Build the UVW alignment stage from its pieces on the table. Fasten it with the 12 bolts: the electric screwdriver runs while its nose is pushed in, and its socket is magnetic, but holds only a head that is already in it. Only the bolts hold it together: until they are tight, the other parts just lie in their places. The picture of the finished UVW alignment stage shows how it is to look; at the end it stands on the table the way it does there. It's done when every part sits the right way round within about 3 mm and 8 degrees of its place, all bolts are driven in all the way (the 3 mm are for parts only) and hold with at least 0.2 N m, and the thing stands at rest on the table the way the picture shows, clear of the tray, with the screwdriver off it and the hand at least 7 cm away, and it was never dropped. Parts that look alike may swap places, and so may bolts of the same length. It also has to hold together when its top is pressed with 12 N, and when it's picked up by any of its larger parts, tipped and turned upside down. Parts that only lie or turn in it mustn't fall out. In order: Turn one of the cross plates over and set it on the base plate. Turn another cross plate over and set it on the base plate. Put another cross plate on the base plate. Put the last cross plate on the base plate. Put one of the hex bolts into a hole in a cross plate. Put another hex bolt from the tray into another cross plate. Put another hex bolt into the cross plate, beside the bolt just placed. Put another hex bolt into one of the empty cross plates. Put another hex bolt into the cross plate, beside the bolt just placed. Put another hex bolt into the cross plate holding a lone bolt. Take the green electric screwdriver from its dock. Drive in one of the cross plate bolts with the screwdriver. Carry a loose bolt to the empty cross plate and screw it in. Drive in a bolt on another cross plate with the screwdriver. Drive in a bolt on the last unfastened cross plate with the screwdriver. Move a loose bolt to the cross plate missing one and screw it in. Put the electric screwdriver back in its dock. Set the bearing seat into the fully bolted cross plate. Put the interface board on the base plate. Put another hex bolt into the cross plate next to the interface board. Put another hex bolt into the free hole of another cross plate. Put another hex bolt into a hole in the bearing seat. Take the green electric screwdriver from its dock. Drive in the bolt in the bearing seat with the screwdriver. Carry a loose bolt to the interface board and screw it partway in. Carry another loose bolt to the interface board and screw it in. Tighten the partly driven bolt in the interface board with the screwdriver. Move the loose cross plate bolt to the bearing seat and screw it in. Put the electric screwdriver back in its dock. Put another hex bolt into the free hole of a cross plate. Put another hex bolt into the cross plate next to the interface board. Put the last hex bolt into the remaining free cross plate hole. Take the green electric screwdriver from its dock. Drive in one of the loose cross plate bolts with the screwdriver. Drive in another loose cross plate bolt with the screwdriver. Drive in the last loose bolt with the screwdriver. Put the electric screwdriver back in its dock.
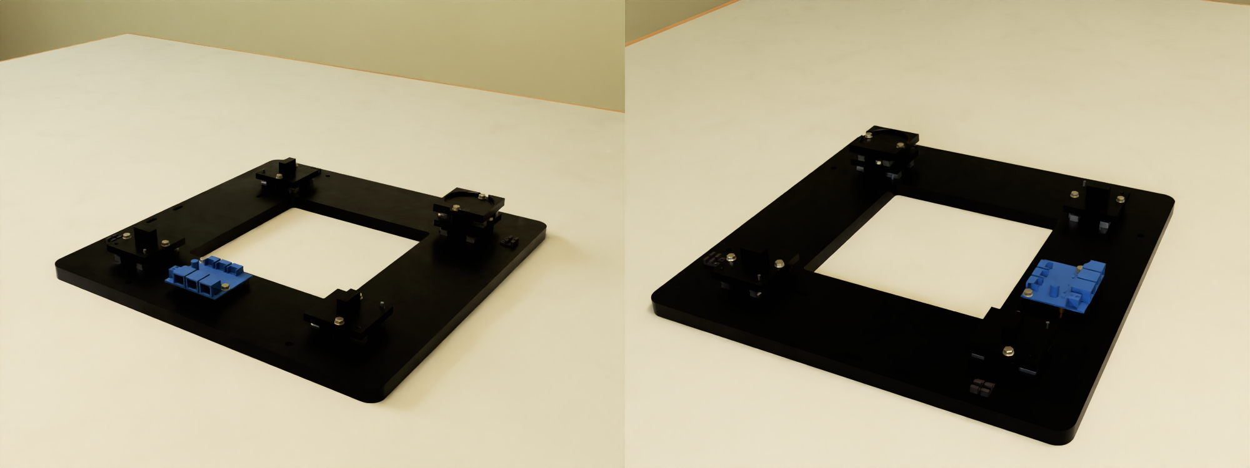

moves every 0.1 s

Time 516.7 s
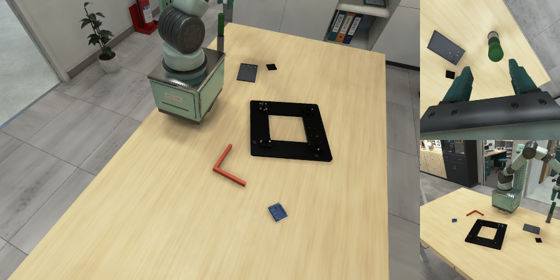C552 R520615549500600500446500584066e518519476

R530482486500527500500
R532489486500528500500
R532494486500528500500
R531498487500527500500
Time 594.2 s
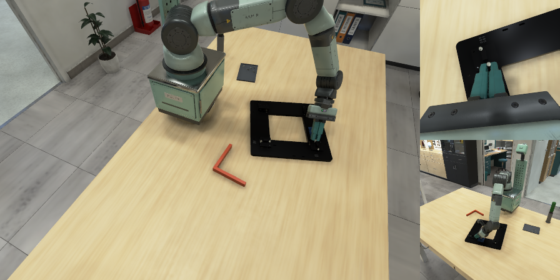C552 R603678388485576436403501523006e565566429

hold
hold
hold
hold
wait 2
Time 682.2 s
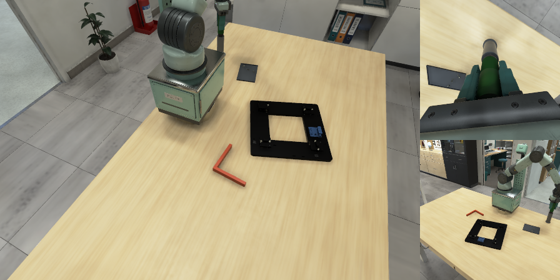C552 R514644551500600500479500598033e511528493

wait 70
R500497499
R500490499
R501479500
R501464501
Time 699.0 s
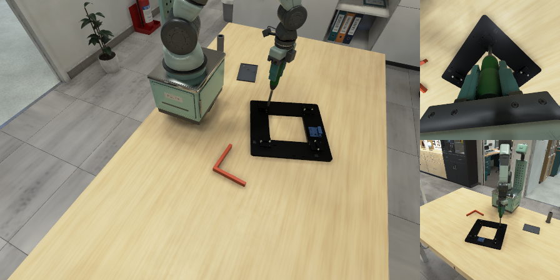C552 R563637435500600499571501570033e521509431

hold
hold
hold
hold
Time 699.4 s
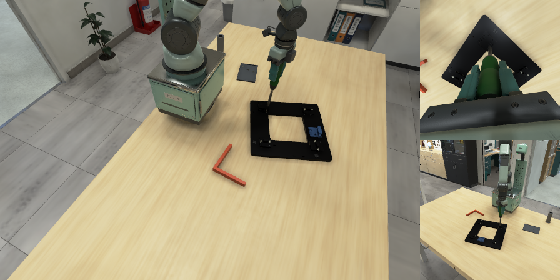C552 R563637435500600499571501570033e521509431

R499503501
hold
hold
R500504500
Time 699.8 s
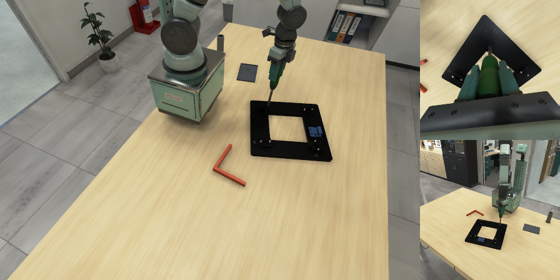C552 R563637435500600499571501570033e521509431

hold
hold
hold
hold
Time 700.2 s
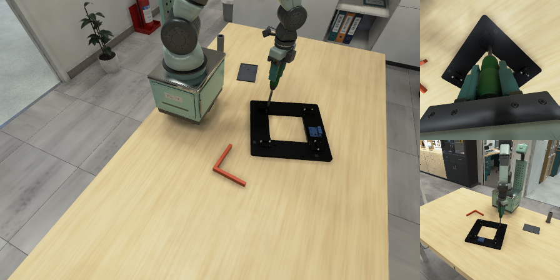C552 R563637435500600499571501570033e521509431

hold
hold
hold
hold
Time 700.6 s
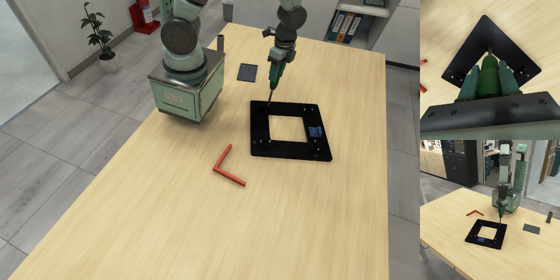C552 R563637435500600499571501570033e521509431

hold
hold
hold
hold
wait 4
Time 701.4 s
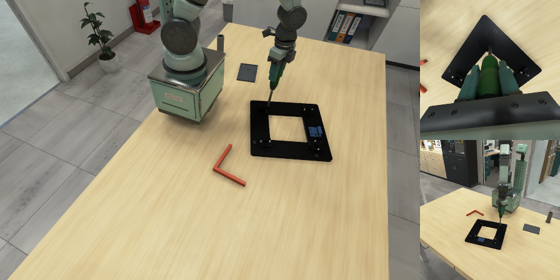C552 R563637435500600499571501570033e521509431

hold
hold
hold
hold
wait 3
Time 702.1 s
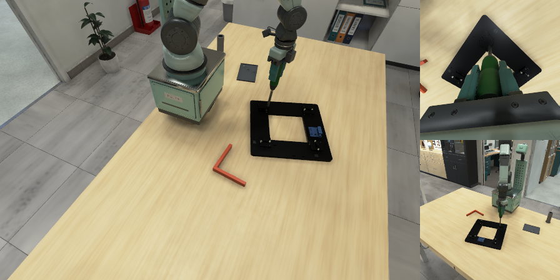C552 R563637435500600499571501570033e521509431

hold
hold
hold
hold
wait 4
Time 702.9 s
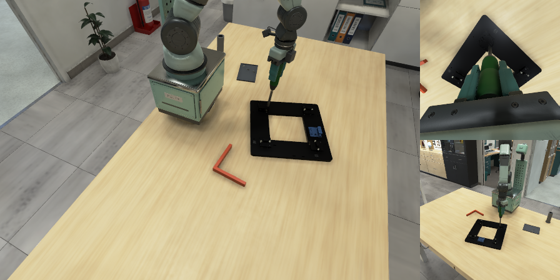C552 R563637435500600499571501570033e521509431

hold
hold
hold
hold
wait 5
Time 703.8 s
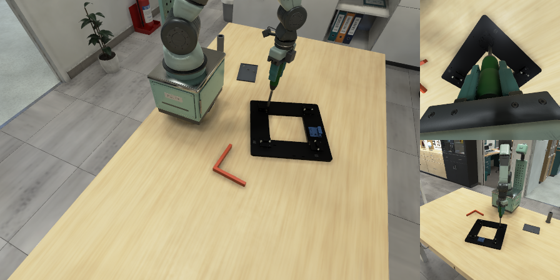C552 R563637435500600499571501570033e521509431

hold
hold
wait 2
R500501501
R500495501
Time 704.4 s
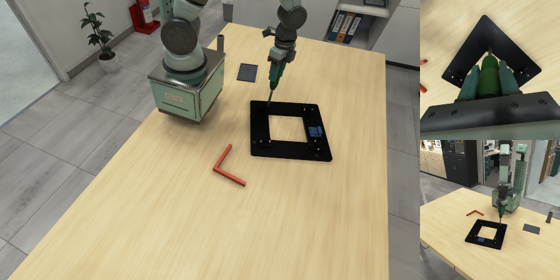C552 R563637435500600499571501570033e521509431

R504488500501499500500
R514482498501497500500
R526480497500496500500
R537484496500494500500
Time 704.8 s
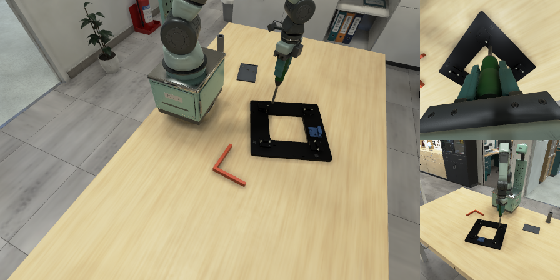C552 R569631434500600500569500573033e519508430

R542492495500493500500
R545496494500493500500e525515490
R545499495500493499500
R545502496500493499500
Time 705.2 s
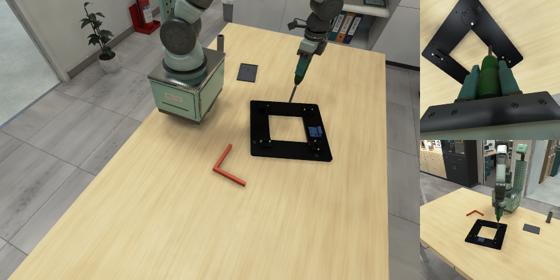C552 R587629432499600500561500579033e529514426

R543506497500493499500
R537509497500494500500
R528511497500495500500
R515511498
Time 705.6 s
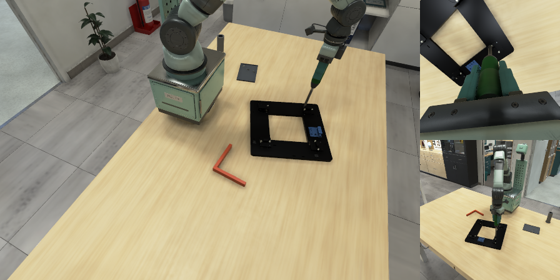C552 R603632430499600500553500585033e540523424

R506509499
R501504500
hold
hold
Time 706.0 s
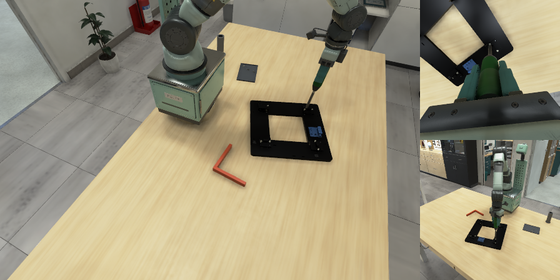C552 R604635430500600500553500585033e541525424

hold
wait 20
R499500501500498500500
R497502502500496500500
R497504502
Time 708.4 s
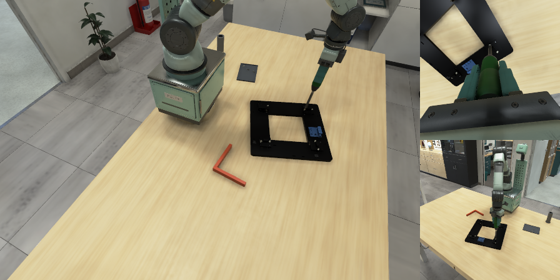C552 R603636430500600500550500587033e541525424

R498505501500503500500
R500504500
R500503500500502500500
R501502500
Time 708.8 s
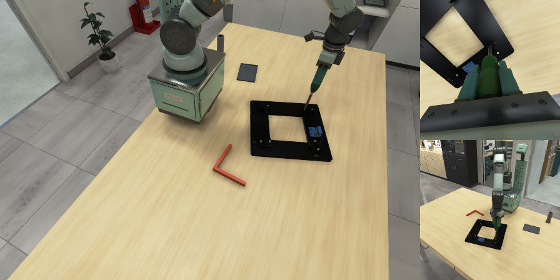C552 R603638430500600500553500585033e542525425

R501501500500499500500
R501499501500497500500
R500499501500496500500
R499499500501496499500
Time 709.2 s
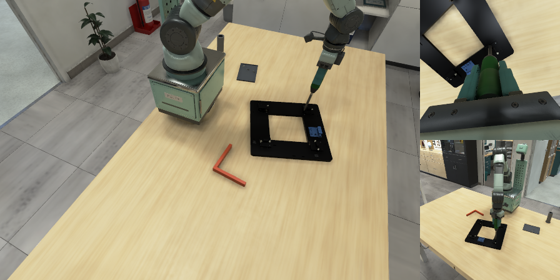C552 R603638430499600500549501587033e543526425

R498500499501495499500
R499499499501495500500
R501499499500495500500
R501499499500493500500
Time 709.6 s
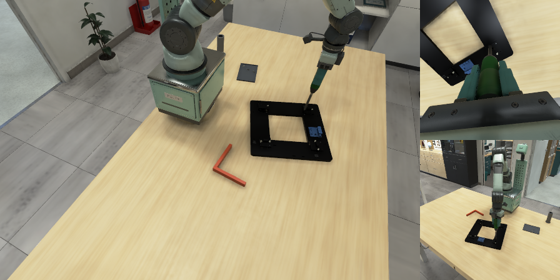C552 R603638430500600500542500591033e542526423

R500500500500489500500
R500500501500482500500
R500500501500474500500
R500500500500477500500
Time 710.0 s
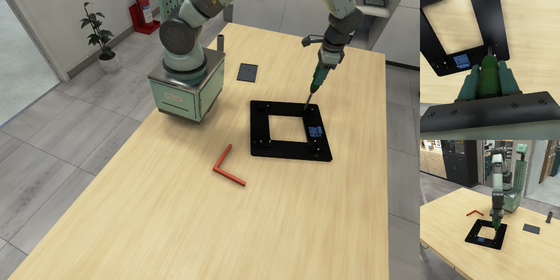C552 R603638430500600500514500599033e542526421

R500500500500489500500
hold
hold
hold
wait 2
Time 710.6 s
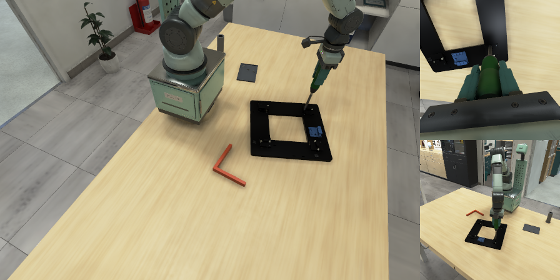C552 R603638430500600500509500600033e542526420

hold
hold
hold
hold
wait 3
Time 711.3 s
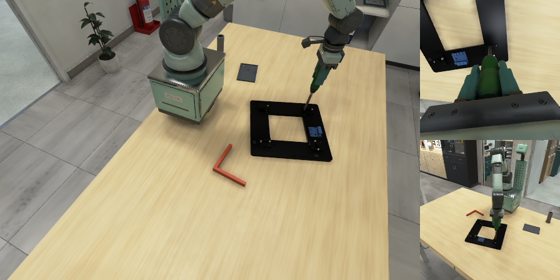C552 R603638430500600500509500600033e542526420

hold
hold
hold
hold
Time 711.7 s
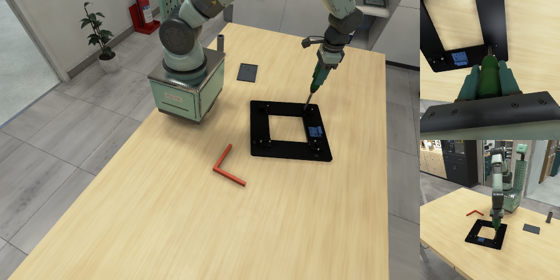C552 R603638430500600500509500600033e542526420

hold
hold
hold
hold
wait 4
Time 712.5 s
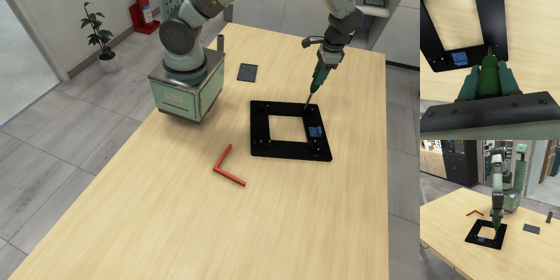C552 R603638430500600500509500600033e542526420

hold
hold
hold
hold
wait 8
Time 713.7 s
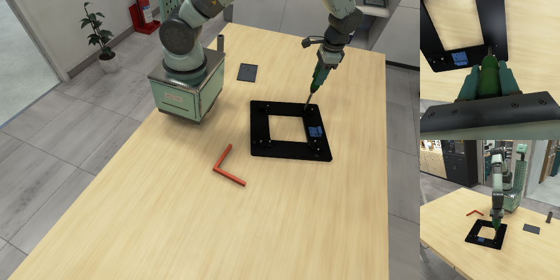C552 R603638430500600500509500600033e542526420

hold
hold
hold
hold
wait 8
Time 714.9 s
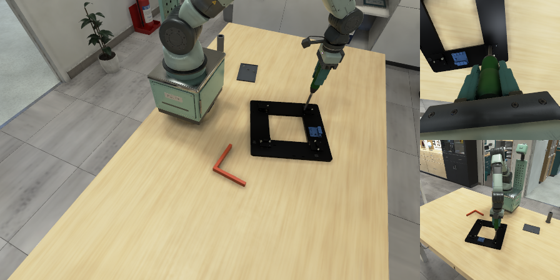C552 R603638430500600500509500600033e542526420

hold
hold
hold
hold
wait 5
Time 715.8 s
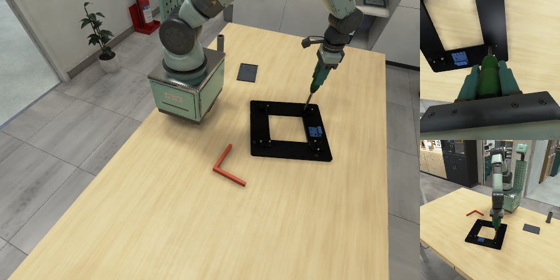C552 R603638430500600500509500600033e542526420

hold
hold
hold
hold
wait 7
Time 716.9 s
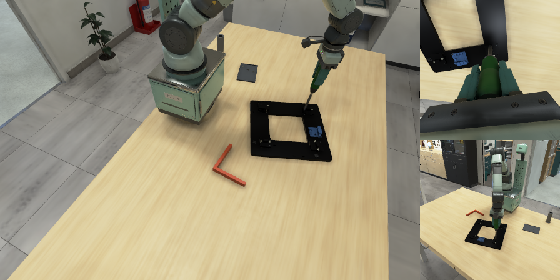C552 R603638430500600500509500600033e542526420

hold
hold
hold
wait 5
R500497500
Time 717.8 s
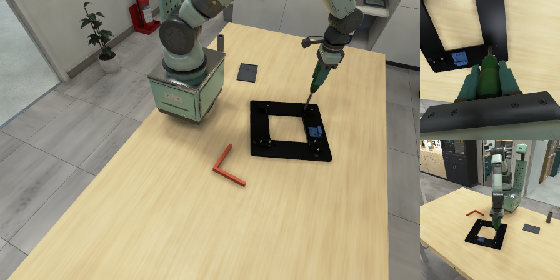C552 R603638430500600500509500600033e542526420

R500491500
R500485495500501500500
R500481481500503500500
R499482467500506500500
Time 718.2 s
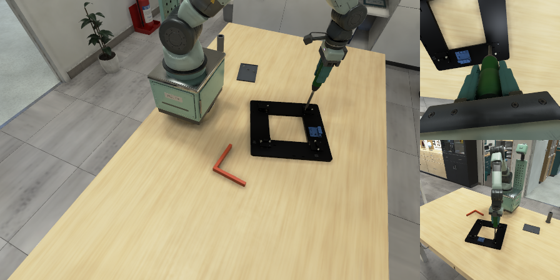C552 R603633427500600500511500599033e540524419

R498488459500507500500
R498495455500508500500
R500499452500509500500
R501502455500508500500
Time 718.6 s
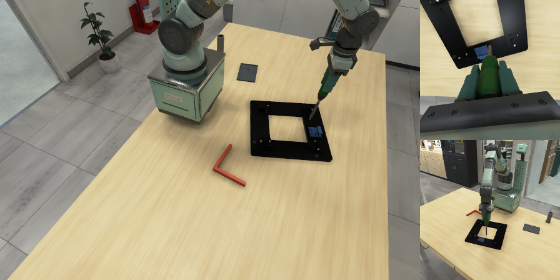C552 R602630408500600500523500597033e537523411

R501508461500507500500
R501512470500505500500
R500512487
R500509495
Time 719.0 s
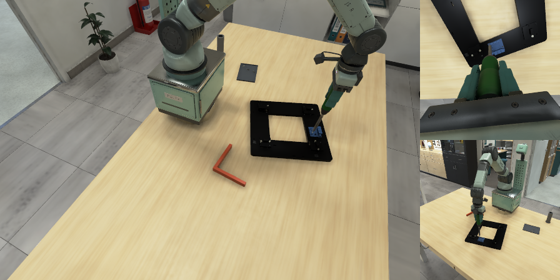C552 R602635396499600500530500596033e538527405

R500504500
hold
R500499501500501500500
R500499500
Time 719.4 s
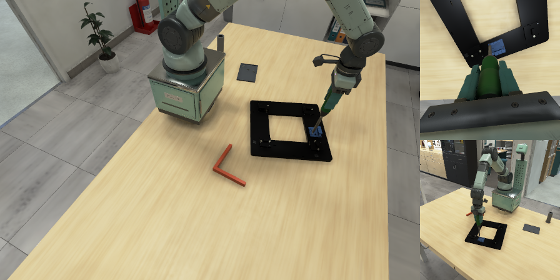C552 R602636396500600500530500595033e539527405

hold
hold
hold
hold
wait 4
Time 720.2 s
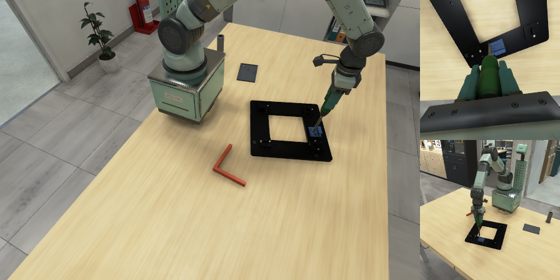C552 R602636396500600500530500595033e539527405

hold
hold
hold
hold
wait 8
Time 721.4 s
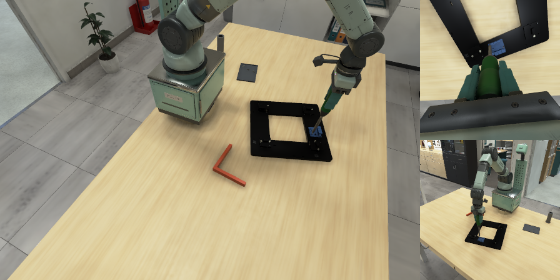C552 R602636396500600500530500595033e539527405

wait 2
R500501499
R499502499
R499502499
R499502499
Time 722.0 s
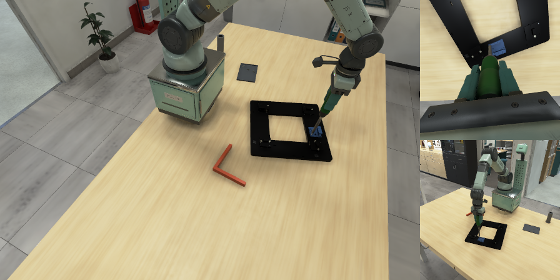C552 R602637395500600500530500595033e539528405

hold
hold
hold
hold
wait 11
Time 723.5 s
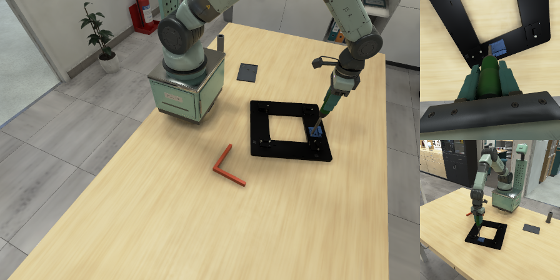C552 R602637395500600500530500595033e539528405

hold
hold
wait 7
R501499500
hold
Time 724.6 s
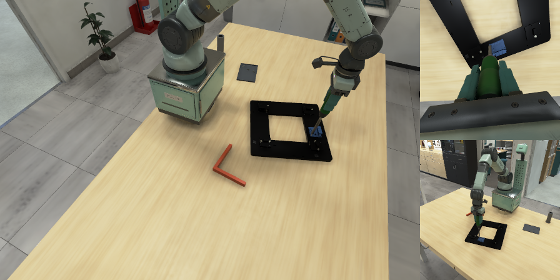C552 R602637395500600500530500595033e539528405

hold
R500498500
hold
hold
hold
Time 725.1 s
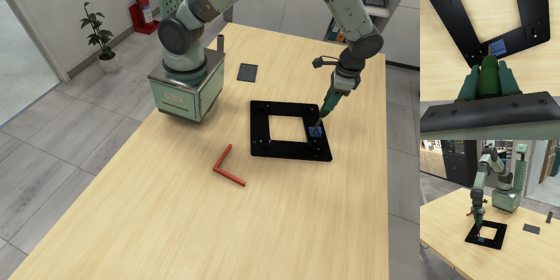C552 R602637395500600500530500595033e539528405

hold
hold
hold
hold
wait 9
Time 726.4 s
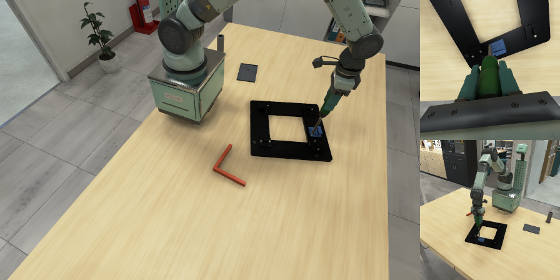C552 R602637395500600500530500595033e539528405

hold
hold
R500500500
R500502500
R500503501
